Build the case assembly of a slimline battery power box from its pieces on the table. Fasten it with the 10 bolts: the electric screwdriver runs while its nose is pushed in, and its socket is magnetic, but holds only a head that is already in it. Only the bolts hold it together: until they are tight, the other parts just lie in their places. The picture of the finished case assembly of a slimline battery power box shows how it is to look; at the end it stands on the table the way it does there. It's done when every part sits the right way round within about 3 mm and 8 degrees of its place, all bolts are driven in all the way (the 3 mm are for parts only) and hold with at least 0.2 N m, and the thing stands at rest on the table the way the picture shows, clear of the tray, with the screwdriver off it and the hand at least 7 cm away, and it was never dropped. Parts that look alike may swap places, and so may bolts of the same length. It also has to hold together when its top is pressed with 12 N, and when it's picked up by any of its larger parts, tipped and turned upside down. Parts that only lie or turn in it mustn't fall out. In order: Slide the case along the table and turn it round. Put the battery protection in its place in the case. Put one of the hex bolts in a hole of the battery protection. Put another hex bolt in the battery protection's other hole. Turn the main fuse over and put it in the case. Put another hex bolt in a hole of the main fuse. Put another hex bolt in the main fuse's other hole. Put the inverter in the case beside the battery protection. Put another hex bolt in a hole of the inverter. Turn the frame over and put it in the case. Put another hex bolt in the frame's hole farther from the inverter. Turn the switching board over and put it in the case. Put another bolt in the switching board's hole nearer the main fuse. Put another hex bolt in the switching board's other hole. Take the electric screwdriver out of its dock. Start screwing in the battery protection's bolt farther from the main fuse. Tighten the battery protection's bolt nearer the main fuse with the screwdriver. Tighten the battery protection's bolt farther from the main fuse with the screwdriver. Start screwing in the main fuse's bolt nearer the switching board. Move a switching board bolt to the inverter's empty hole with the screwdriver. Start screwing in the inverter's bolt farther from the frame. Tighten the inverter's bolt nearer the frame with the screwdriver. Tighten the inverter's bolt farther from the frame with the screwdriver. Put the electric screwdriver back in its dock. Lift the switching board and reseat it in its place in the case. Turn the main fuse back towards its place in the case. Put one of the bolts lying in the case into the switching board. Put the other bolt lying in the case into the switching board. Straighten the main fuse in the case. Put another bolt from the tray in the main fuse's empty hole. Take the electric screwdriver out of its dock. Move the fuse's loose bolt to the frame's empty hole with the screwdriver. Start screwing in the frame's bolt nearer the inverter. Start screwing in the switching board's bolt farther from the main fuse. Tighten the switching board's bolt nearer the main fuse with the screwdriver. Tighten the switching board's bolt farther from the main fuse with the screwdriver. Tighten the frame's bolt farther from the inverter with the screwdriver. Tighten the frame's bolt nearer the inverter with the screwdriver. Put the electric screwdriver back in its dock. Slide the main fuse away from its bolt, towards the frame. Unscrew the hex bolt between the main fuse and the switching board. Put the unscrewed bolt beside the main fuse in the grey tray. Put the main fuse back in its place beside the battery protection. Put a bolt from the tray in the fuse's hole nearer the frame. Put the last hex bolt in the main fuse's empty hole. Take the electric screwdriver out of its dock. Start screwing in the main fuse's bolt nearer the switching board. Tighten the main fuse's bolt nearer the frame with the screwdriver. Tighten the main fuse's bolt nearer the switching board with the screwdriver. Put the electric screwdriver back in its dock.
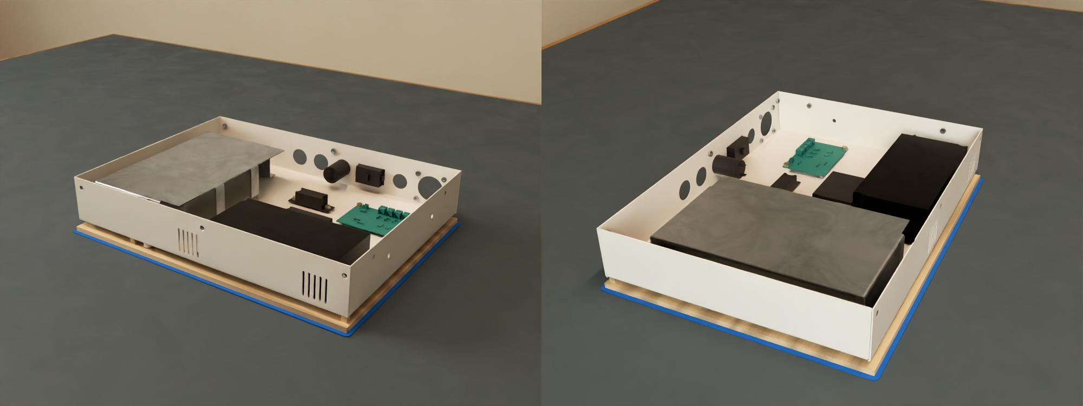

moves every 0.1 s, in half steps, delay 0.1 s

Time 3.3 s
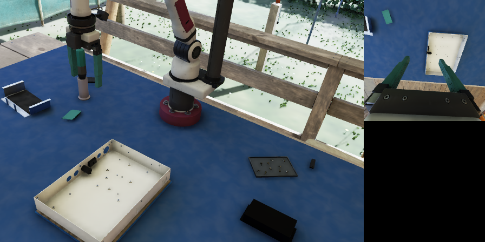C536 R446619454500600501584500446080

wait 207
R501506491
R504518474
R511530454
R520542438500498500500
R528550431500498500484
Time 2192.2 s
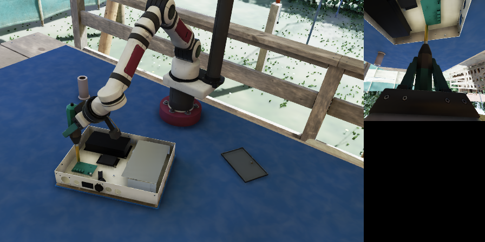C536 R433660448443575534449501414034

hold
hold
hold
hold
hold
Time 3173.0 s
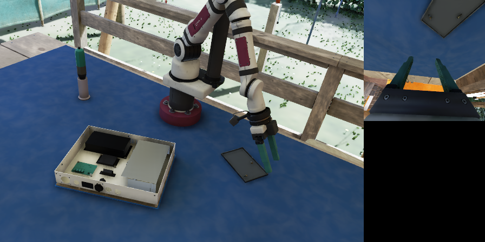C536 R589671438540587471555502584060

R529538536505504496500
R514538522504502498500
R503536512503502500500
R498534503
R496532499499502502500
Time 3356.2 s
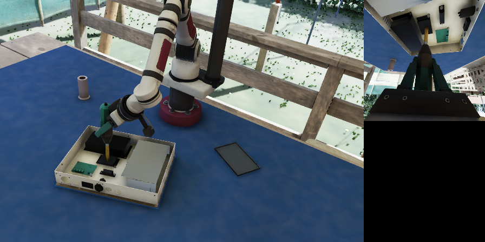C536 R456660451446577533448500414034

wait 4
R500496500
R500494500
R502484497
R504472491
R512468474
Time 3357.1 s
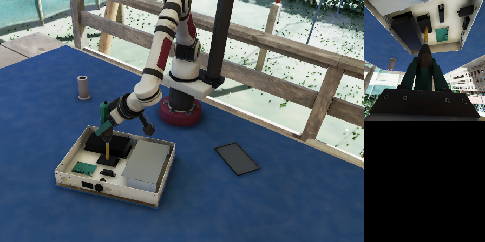C536 R456658450446577532448500414034

R522474456
R529482450
R531486451
R523498462
R514510478
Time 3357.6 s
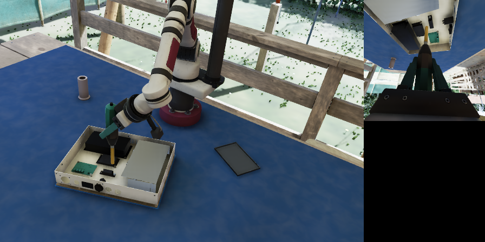C536 R463652439446577533448500414034

R505512489
R502508497
hold
hold
R500498500
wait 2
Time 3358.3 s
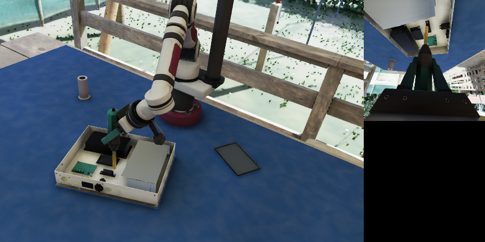C536 R464655437445577533448500414034

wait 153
R503502500
R512510497
R516518495
R512520497
R504518501
R502510501
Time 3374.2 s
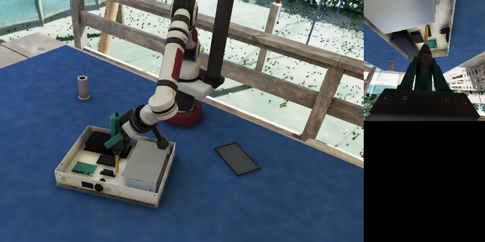C536 R466658436445577533448500414034

R500506500
R500508500
R500508500
hold
hold
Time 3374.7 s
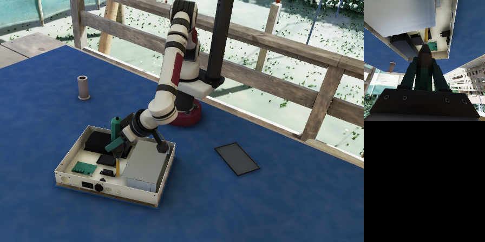C536 R466661436445577533448500414034

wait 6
R498500499
hold
R498500499
R498498499
hold
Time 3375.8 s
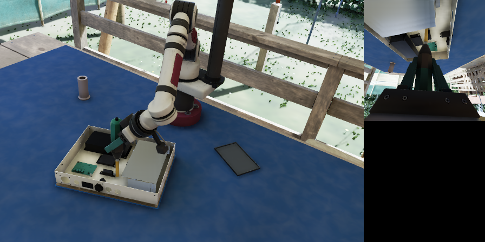C536 R466662436445577533448500414034

hold
R500498500
R497496500
hold
hold
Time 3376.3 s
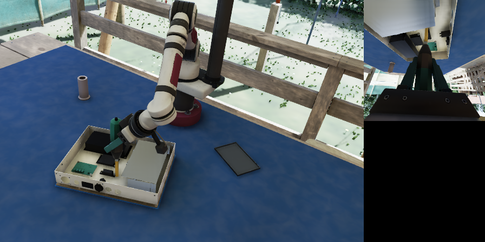C536 R465662436445577533448500414034

hold
hold
hold
hold
hold
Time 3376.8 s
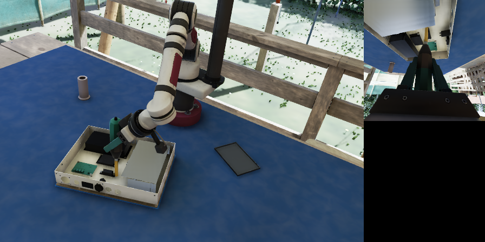C536 R465662436445577533448500414034

hold
hold
hold
R500498500
hold
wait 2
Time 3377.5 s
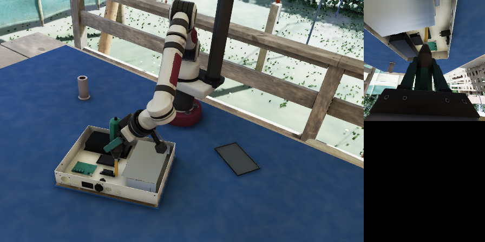C536 R465662436445577533448500414034

hold
hold
hold
hold
hold
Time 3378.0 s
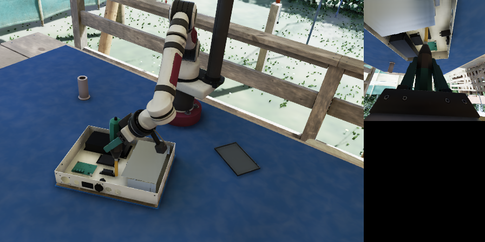C536 R465662436445577533448500414034

hold
hold
hold
hold
hold
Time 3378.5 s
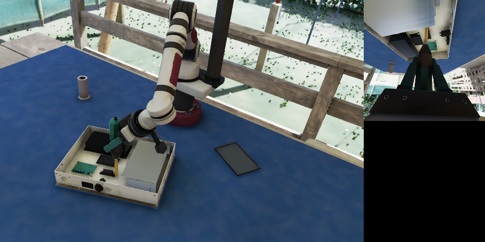C536 R465662436445577533448500414034

hold
hold
hold
hold
hold
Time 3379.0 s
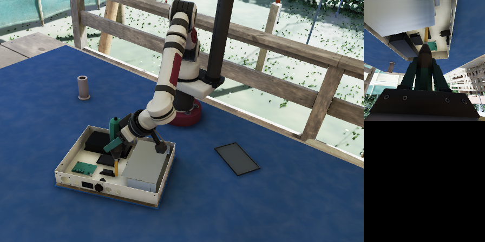C536 R465662436445577533448500414034

hold
hold
R500496500
hold
hold
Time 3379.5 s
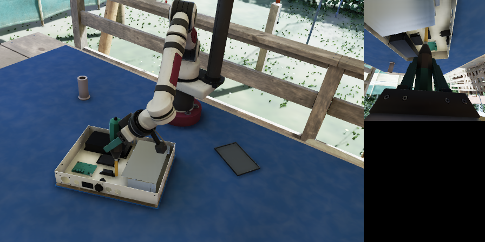C536 R465661436445577533448500414034

hold
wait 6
R503498500
R506496499
R503490500
R500488500
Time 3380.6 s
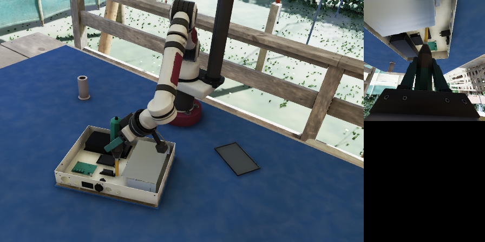C536 R466661436445577533448500414034

R500492500
hold
hold
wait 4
R500494500
R497482500
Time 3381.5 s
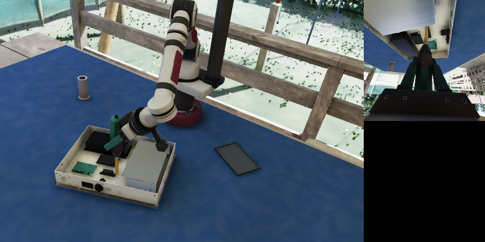C536 R465660436445577533448500414034

R493474500
R489476502
R490482503
hold
R497496500
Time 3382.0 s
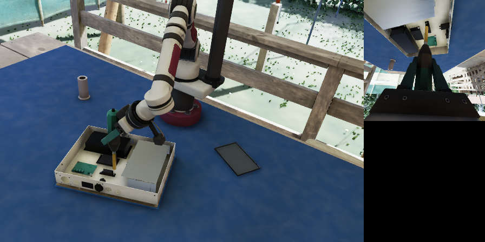C536 R463655437446577533448500414034

hold
R500498500
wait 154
R497494500
R492480501
R478474504
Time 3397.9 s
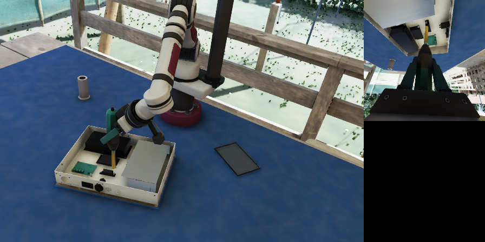C536 R463654437445577533448500414034

R460482508
R451496509
R464512506
R480518503
R493514503
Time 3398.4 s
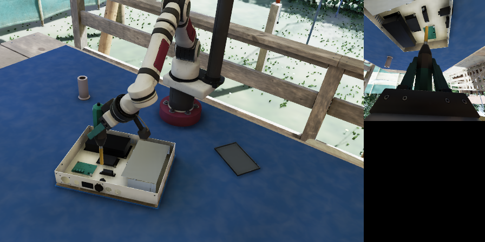C536 R453653439446577533448500415034

hold
R500500500
hold
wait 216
R497500500500500497500
R492504501499500492500
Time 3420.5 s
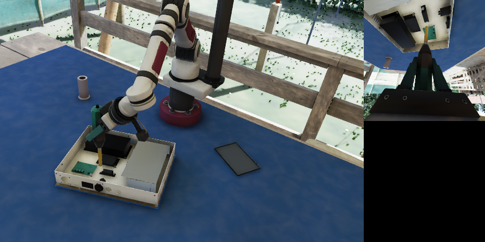C536 R453655439445577533448500414034

R486508502497500488500
R483508503496498485500
R483508503496498485500
R483508503496500485500
R483506503498500486500
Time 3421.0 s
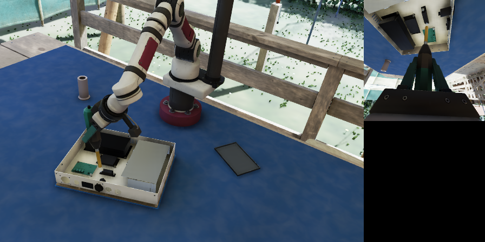C536 R449657439455584531449504414034

R483506503498500486500
R484506505497500488500
R485506504495500486500
R492508501497500490500
R500514500501500496500
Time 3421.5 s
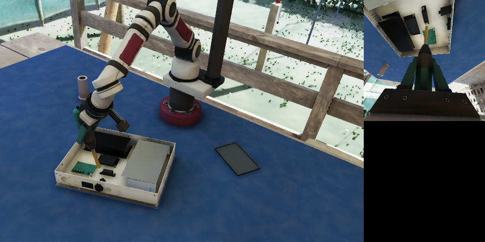C536 R445659441467590528450508414034

R503512500
R503508500
hold
hold
hold
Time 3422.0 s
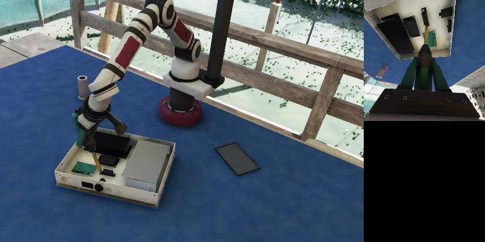C536 R445662441468591528450509414034

R501498498
hold
hold
hold
hold
hold
R502496501
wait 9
R500498497
hold
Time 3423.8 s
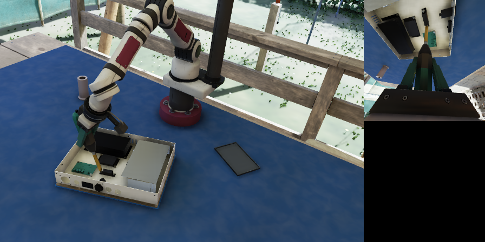C536 R445662441468591528450509414034

hold
R500498500
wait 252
R501496498
hold
R501498498
hold
hold
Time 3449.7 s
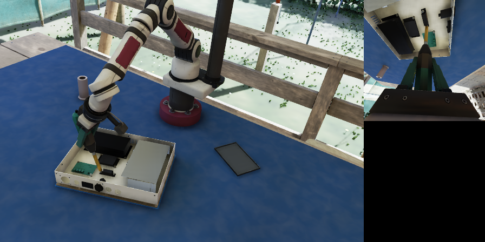C536 R445662440468590528450509414034

hold
hold
hold
hold
hold
hold
hold
R500498500
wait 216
R500500500
R503504500
R503510500
R503510500
R502508501
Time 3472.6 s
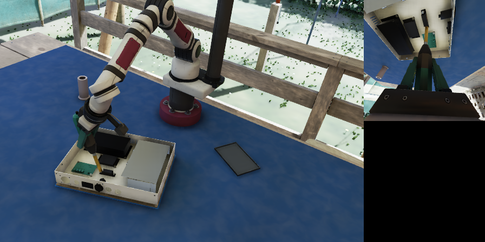C536 R445663440469591528450510414034

hold
hold
hold
R498500503
R498498503
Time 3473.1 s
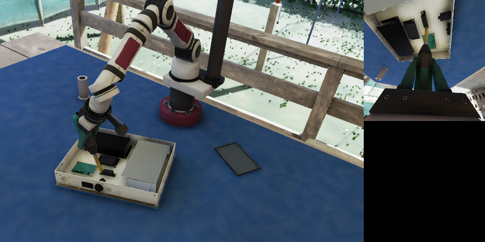C536 R446664440470591527450509414034

hold
hold
hold
hold
hold
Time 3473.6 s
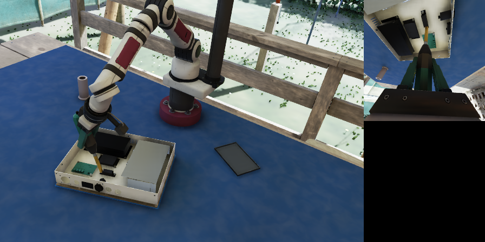C536 R446663440469591528450509414034

hold
hold
hold
hold
hold
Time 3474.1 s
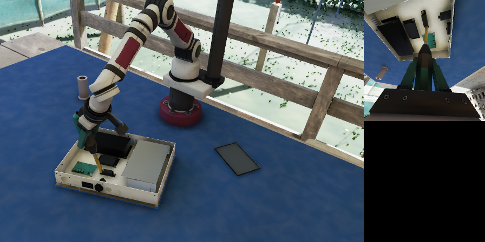C536 R446663440469591528450509414034

hold
hold
hold
hold
hold
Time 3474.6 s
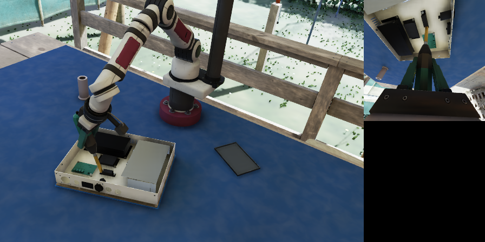C536 R446663440469591528450509414034

hold
hold
hold
hold
hold
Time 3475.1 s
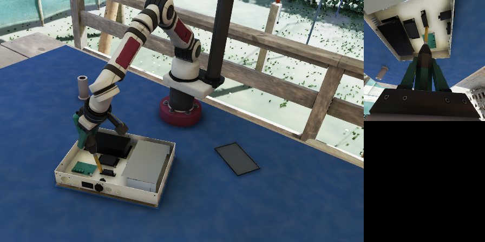C536 R446663440469591528450509414034

hold
hold
hold
hold
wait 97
R498500503
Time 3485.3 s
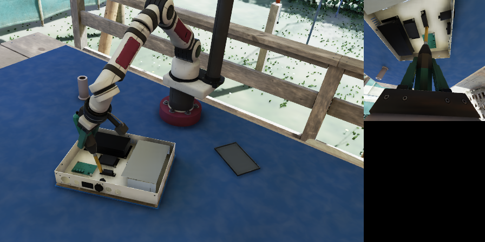C536 R446663440469591528450509414034

R499500502
R502500501502500504500
R508498499502500511500
R511496498502500514500
R512494497504500515500
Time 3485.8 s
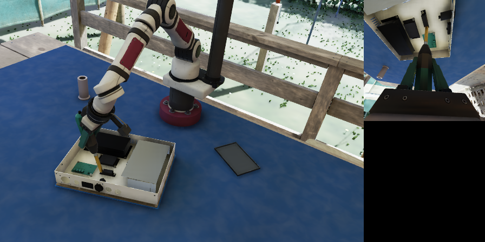C536 R447663440465589528450507414034

R512496497504500515500
R514496498504500515500
R514496498504500515500
R514496498504500515500
R513498499504500515500
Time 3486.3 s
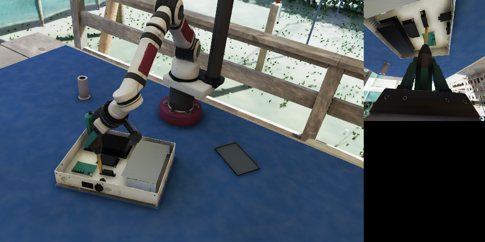C536 R450661439453583530449503414034

R514498498504500515500
R512498501505500511500
R504500501
hold
hold
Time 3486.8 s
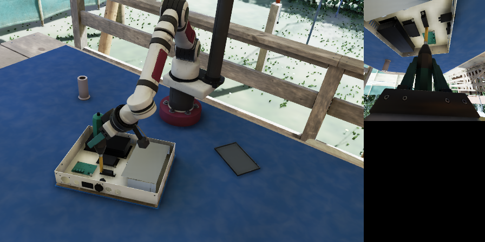C536 R453661439446578532449500414034

hold
hold
hold
hold
hold
